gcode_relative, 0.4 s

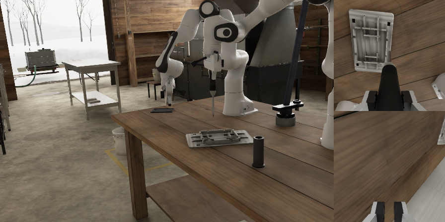R 425 -524 94, 26 57 -78, 29 72 63, 12. L 395 -97 298, 3 -1 -100, -34 -94 0, 31. Camera 1280 1202 523, -42 -87 -24, -89 45 -6

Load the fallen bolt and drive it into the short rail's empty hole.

T1 G91 G1 X6.3 Y-85.1 Z-8.6 A-23.3 B-3.7 C27.0 S11.9
T2 G91 G1 X-15.2 Y81.8 Z-18.0 A0.0 B0.0 C0.0 S0.3
